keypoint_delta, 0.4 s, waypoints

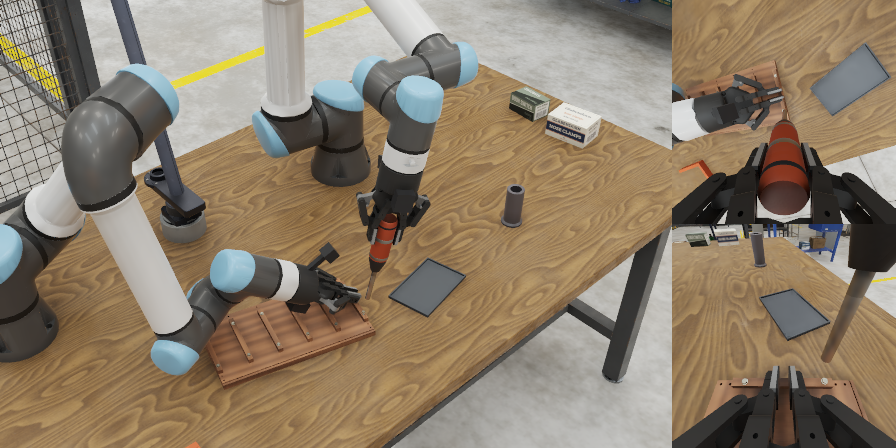R -4 1096 1138, 75 56 35, 42 0 -91, 10. L 67 919 1114, -20 98 -5, 96 20 18, 37. Camera 1140, -2 63 78, 100 2 0

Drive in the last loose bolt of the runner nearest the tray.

R499503500497502504501502496 L500498492464493493536507506
